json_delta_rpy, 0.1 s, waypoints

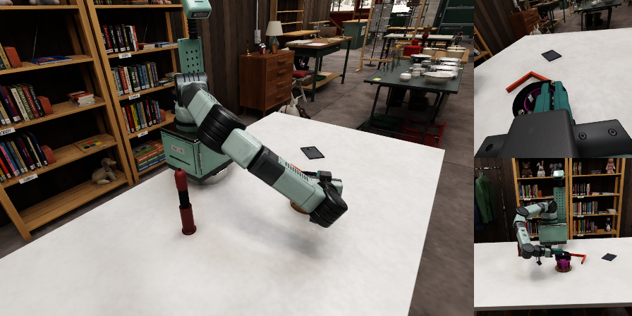R 491 56 151, -40 89 -21, 91 41 0, 8. Camera 724 -660 628, -55 67 -50, 78 63 -3

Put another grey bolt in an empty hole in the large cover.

{"arm": {"position": {"x": -1.4, "y": -0.8, "z": -10.2}, "rotation": {"roll": -0.8, "pitch": 0.3, "yaw": 0.2}, "grip": 0.00}}
